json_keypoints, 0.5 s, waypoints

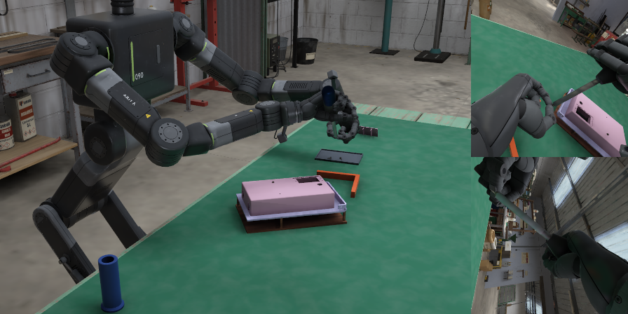R 637 151 255, 98 -1 -21, 11 86 49, 0, tips 17 50 122, 24 59 125, 6 51 124, -10 38 75, -22 36 72. L 567 242 149, -10 -88 -47, -99 5 12, 0, tips 17 -39 106, 19 -51 108, 6 -45 63, -10 -43 56, -22 -42 51. Base. Camera 1086 -1271 719, -46 81 -37, 87 49 -1
{"right": {"points": [520.0, 152.3, 279.4, 636.3, 142.6, 249.8, 638.5, 159.9, 259.6], "thumb": [17.2, 50.2, 122.1], "index": [23.8, 58.7, 125.0], "middle": [5.9, 50.9, 124.0], "ring": [-9.7, 37.6, 74.6], "little": [-22.3, 36.0, 72.5]}, "left": {"points": [578.9, 346.8, 205.7, 557.1, 242.1, 150.4, 576.9, 241.1, 148.1], "thumb": [17.1, -39.1, 106.0], "index": [19.2, -51.2, 107.9], "middle": [6.5, -44.6, 62.5], "ring": [-9.8, -42.7, 56.0], "little": [-22.2, -42.2, 51.0]}, "base": [0.0, 0.0, 0.000]}

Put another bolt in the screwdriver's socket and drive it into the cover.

{"right": {"points": [519.5, 152.0, 280.0, 635.7, 142.9, 249.9, 637.9, 160.4, 260.0], "thumb": [18.0, 59.7, 118.0], "index": [22.1, 54.2, 123.0], "middle": [5.7, 46.4, 121.8], "ring": [-10.1, 41.2, 65.7], "little": [-21.2, 38.6, 59.7]}, "left": {"points": [576.8, 344.8, 207.0, 555.1, 240.1, 151.6, 574.9, 239.1, 149.3], "thumb": [19.8, -52.8, 97.4], "index": [22.2, -38.4, 99.4], "middle": [6.4, -44.6, 63.4], "ring": [-9.9, -42.8, 55.8], "little": [-21.3, -41.3, 51.9]}, "base": [-0.5, 0.8, 0.000]}
